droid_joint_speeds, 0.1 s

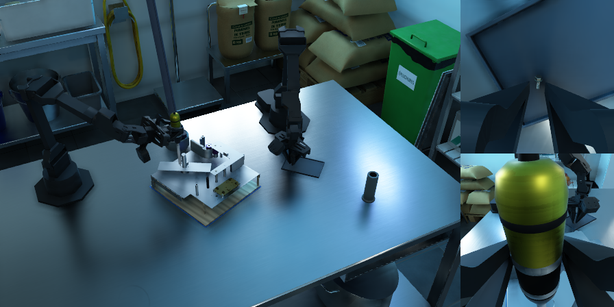R joints 46 -7 120 86 51 73, 233 -65 254, -17 94 -30, 98 18 1, 34. L joints 25 2 130 0 48 -49, 326 347 20, 0 0 -100, 96 27 0, 13. Camera 1635 -504 1308, -71 32 -63, 42 91 -1

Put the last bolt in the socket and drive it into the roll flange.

[0.00, 0.00, 0.00, 0.00, 0.00, 0.00, 0.56, 0.00, -0.12, -0.03, -0.02, 0.12, 0.04, 0.80]
